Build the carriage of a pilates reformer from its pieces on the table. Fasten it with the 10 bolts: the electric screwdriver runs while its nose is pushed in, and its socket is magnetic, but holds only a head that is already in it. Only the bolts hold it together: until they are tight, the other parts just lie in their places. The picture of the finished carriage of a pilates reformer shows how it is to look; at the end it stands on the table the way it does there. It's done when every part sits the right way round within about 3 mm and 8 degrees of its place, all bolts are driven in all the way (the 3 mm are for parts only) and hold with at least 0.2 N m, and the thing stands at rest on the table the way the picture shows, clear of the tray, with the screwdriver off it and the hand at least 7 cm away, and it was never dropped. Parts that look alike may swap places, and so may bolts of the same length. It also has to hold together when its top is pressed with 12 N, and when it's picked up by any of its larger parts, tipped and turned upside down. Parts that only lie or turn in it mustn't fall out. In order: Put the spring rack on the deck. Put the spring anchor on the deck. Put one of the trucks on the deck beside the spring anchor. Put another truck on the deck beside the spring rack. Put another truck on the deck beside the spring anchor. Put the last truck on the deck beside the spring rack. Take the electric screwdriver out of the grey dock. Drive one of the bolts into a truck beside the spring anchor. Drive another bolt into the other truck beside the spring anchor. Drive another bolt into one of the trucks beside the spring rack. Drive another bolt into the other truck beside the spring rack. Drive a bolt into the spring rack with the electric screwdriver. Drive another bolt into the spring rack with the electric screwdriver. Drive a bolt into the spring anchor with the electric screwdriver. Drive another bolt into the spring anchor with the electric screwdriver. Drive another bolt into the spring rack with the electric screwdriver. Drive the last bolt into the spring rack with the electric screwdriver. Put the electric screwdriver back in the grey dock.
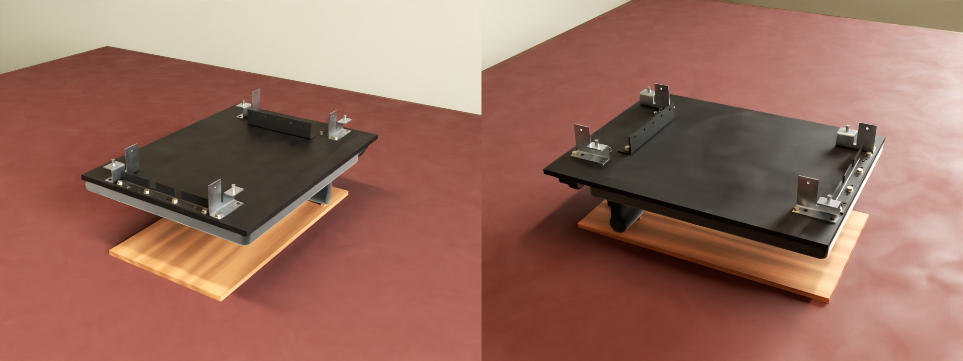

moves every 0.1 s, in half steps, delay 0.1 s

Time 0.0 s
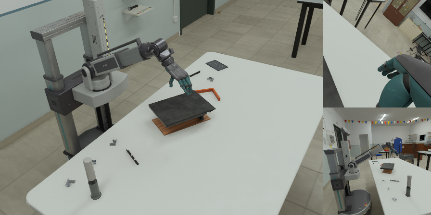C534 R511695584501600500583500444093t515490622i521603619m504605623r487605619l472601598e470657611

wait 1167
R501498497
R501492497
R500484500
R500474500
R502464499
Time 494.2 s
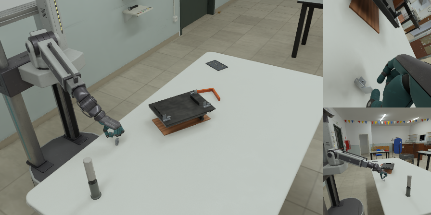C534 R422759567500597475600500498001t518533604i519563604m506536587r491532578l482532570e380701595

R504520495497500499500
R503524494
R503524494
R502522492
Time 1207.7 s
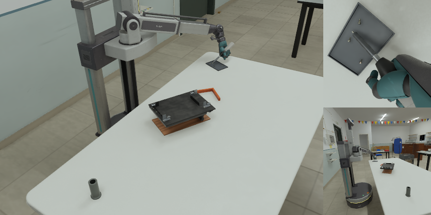C534 R609756788549531419488595528000t537565602i519531574m506529574r492526568l479527568e569707812

hold
hold
hold
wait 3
Rr500501491
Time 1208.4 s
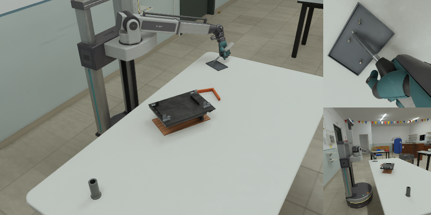C534 R609756788549531419488595528000t537565602i519531574m505529574r492526568l479527568e569707812

Rm499500497
Ri500499493
hold
hold
Rm500500497
hold
Rm501500497
hold
hold
Rt497506497
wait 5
Ri501498492m500499496
hold
hold
Rt498506497
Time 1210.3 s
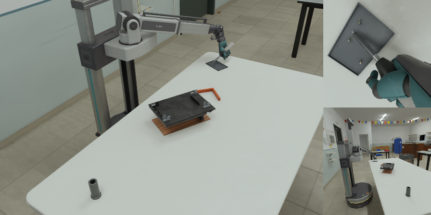C534 R609756788549531419488595528000t536565602i519531574m505529574r492526568l479527568e569707812

hold
hold
Rt498506496
hold
hold
Rm500500497
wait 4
Ri500499492
hold
hold
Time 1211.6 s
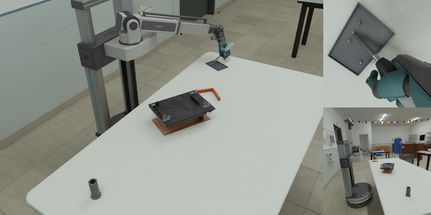C534 R609756788549531419488595528000t537565602i519531573m505529574r492526568l479527568e569707812

hold
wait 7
Rm501501496
hold
hold
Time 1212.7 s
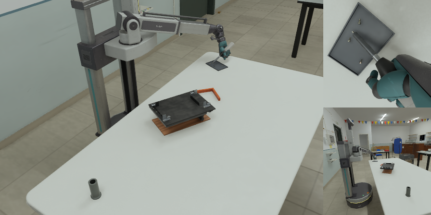C534 R609756788549531419488595528000t537565602i519532573m506529574r492526568l479527568e569707812

Rr500502490
Ri501498493m500500496
hold
Rt497506497
hold
Rr500501490
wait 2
Rm500499496
hold
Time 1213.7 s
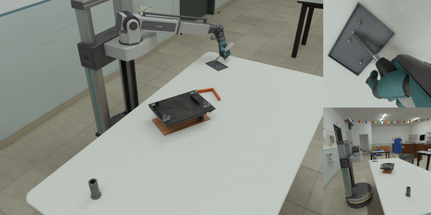C534 R609756788549531419488595528000t536565602i519531574m506529574r491526568l479527568e569707812

hold
hold
Rr501501490
hold
Rt498506496
hold
hold
Rr500500490
Ri500499492
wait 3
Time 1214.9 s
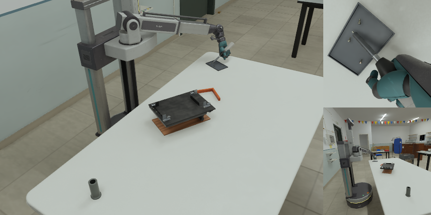C534 R609756788549531419488595528000t537565602i519532573m506529574r492526568l479527568e569707812

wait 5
Rm500500497
hold
hold
hold
Rt497506497
hold
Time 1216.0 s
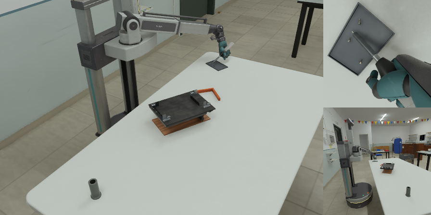C534 R609756788549531419488595528000t536565602i519531574m505529574r492526568l479527568e569707812

Ri501498493
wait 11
Rr500501491
Rt498506496
Ri500499492
hold
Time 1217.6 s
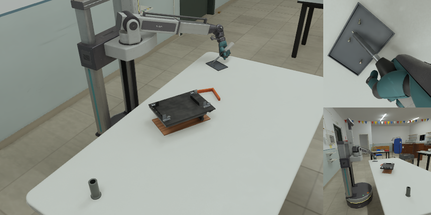C534 R609756788549531419488595528000t536565602i519531574m505529574r492526568l479527568e569707812

R499488494502502499500
R496478486502504499500
R493472465500508496500
R488472443498514492500
R480472421497518488500
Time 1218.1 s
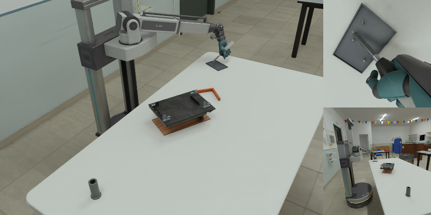C534 R608752785548529417490595528000t536565601i519532573m505529574r492526568l479527568e568704810

R475470408495522484500m500500496
R473470402495524484500
R473470402495524484500
R472470400494524482500
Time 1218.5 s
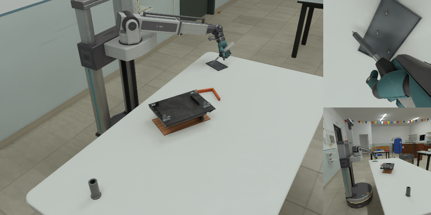C534 R603746766537522410505597525000t536565601i519532573m505529574r492526568l479527568e564701797

R470468400494524482500
R468468401495524484500
R466470402495526484500i501498493
R465470403494526482500
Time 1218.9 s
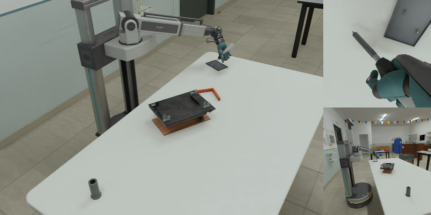C534 R596739745523514404521596519000t536565601i519532573m505529574r492526568l479527568e559699782

R465470403494526482500r501501491
R463470404494524482500
R463472404493524483500
R463472404493526483500
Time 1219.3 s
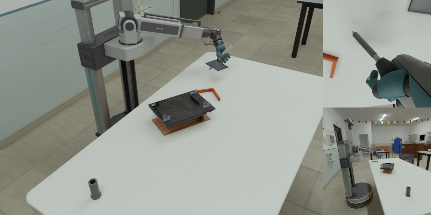C534 R587733724506508400536593510000t537565601i519531574m505529574r492526568l479527568e554696768

R461470405494526482500
R459470406494526482500l504501485
R458470407494526482500
R458472407494526482500
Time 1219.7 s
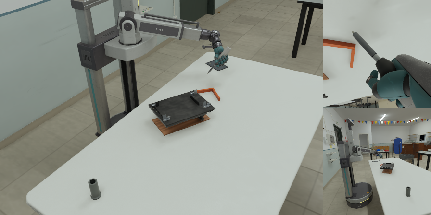C534 R578727704488503401548588497000t537565601i519531574m505529574r492526568l479527568e550694753

R456472408494526482500
R453472407494526482500r500500491l503501485
R451472408495526480500
R450474406495526480500i500499493
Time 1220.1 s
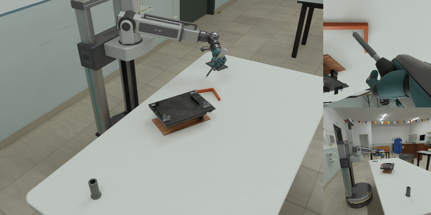C534 R568721685469501405556581483000t537565601i519531574m505529574r492526568l480527568e546691738

R452476405493526481500
R452476405493528481500
R450476406493528481500
R449478407493528481500
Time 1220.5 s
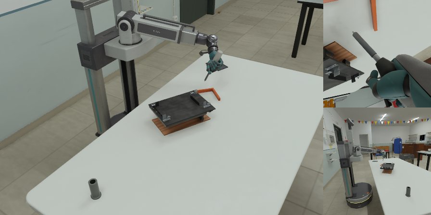C534 R556716665451503413562571467000t537565601i519531574m505529574r492526568l479527568e542688723

R447478408494528478500
R444478407494530478500t497506497
R444478407492530479500
R447480408492530479500
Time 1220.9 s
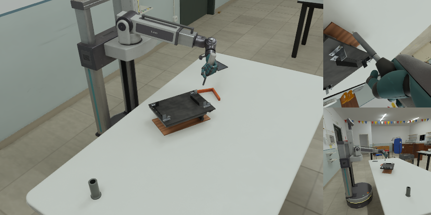C534 R544712647434507425563559450000t537565601i519531574m505529574r492526568l479527568e538685706

R446482411494530478500
R451484420493526481500
R457486430494524482500
R469490446496518486500m501500497
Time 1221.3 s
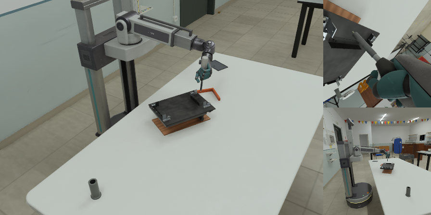C534 R532708629421514440558547434000t536565602i519532574m505529574r492526568l479527568e535682688

R479492464497512490500
R489494481499506494500l503501486
hold
Rr500501491
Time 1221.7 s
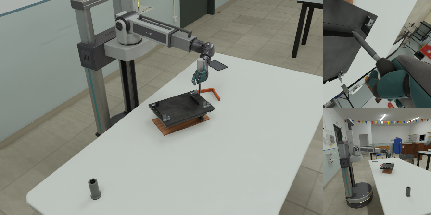C534 R526707621416518448554541427000t536565602i519532574m506529574r492526568l479527568e534680680

hold
Rm500499497
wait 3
Rt498506496
R501500497501500497500m500500497
hold
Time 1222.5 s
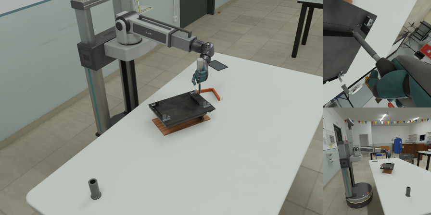C534 R527707621416518448554541427000t536565602i519532574m506529574r492526568l479527568e533680680

Ri501498493
R500498500
hold
Rm499500496
hold
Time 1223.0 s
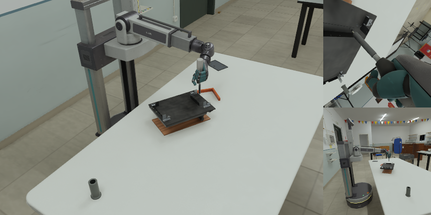C534 R527707621417519448555541427000t537565601i519531574m506529574r492526568l479527568e533680680

hold
Rl502501486
Rm500500497
hold
Rl503501486
Rm501500497
Ri500499492
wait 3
Rl503501485
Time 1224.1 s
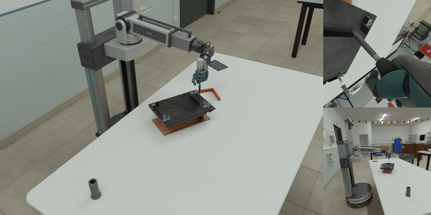C534 R527707621417519448555541427000t537565601i519532573m506529574r492526568l479527568e533680680

hold
hold
hold
Rm500500496
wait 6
Ri501498493
Rl504501485
hold
hold
Rl503501485
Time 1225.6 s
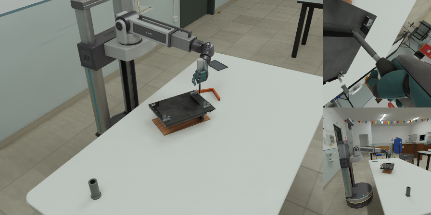C534 R527707621417519448555541427000t537565601i519531574m506529574r492526568l480527568e533680680

hold
hold
Rt497506497
hold
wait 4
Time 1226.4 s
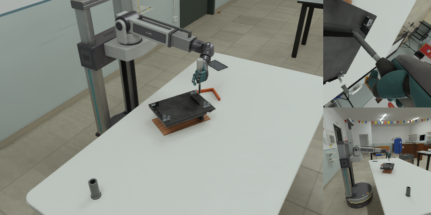C534 R527707621417519448555541427000t536565602i519531574m506529574r492526568l479527568e533680680

Rm499500497
Ri500499492
hold
hold
Rm500500497
hold
Rm501500497
hold
Rl502501486
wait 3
Rl503501485
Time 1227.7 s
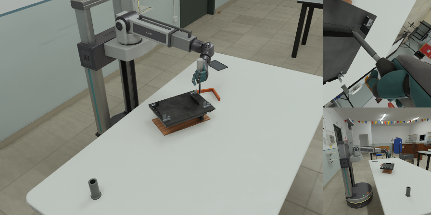C534 R527707621417519448555541427000t536565602i519532573m506529574r492526568l479527568e533680680

hold
Ri501498493
Rt498506496
Rl503501485
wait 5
Rm500500496
hold
hold
hold
Ri500498492l504501485
hold
hold
Rl503501485
Rr500502490
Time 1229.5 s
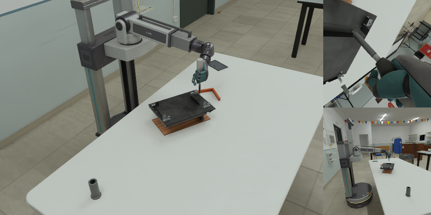C534 R527707621417519448555541427000t537565601i519531573m506529574r492526568l480527568e533680680

hold
hold
Ri500499493
hold
hold
hold
Rr500501490
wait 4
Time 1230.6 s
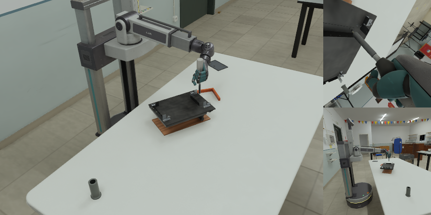C534 R527707621417519448555541427000t537566601i519531573m506529574r492526568l479527568e533680680

hold
hold
R499500491
R500500477
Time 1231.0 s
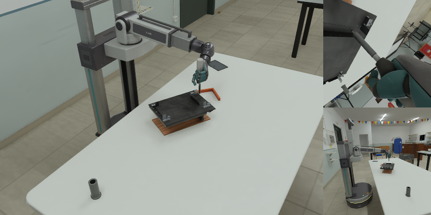C534 R527707621417519448555541427000t537566601i519531573m506529574r492526568l479527568e533680680

R502504460t497506497i501498493l503501485
R503510445502500499500
R502522452r500500490
R501536474502500499500
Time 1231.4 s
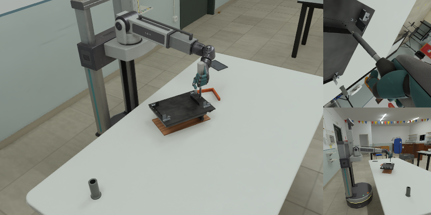C534 R527709612416519449554541427000t536565602i519531574m506529574r492526568l479527568e534681673

R500540493
R499532498
R497518499m499499497
hold
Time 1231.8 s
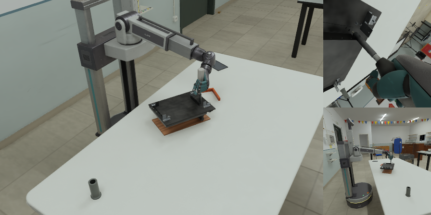C534 R527716610416519449554541427000t536565602i519531574m506529574r492526568l479527568e535688670

R500500500
hold
Rm500500497
hold
Rm501500497
hold
Ri500499492r500501491
Rt498507496
hold
hold
hold
Rt498506496
hold
hold
Rl502501485
Ri501499493
hold
hold
hold
Rm500501496r501501491l503501485
Rt497506497
hold
hold
hold
hold
Ri500498493m500500497
Rr500501491
Rl503501485
hold
hold
Rm500499496
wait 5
Rm500500497
Rt497506497r499500491
hold
hold
hold
hold
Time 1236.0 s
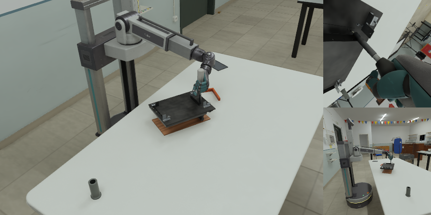C534 R527717610416519449554541427000t537565602i519531574m505529574r492526568l480527568e535688670

hold
Rr500501491
hold
Rr501501491
Rt498506496i501498492
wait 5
Rl504501485
hold
R497502499
Rl503501485
R497502499
hold
Ri500499492
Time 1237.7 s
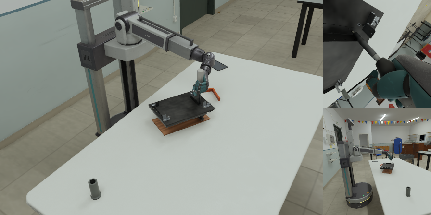C534 R526718610416519449554541427000t537565602i519531574m505529574r492526568l480527568e534689670

hold
Rr500500490
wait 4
Rt497505497
Ri500498493
hold
Rr500501491
hold
hold
R500502500l503500485
R500506500
R501506497
R501506497
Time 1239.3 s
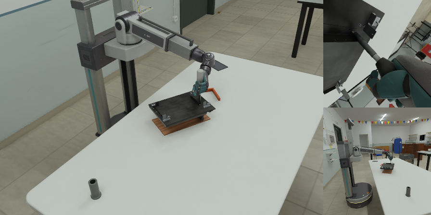C534 R526718610416519449554541427000t536565602i519531574m505529574r492526568l479527568e534689670

R500506500t498505497i501498493
R500508500
hold
R501506497
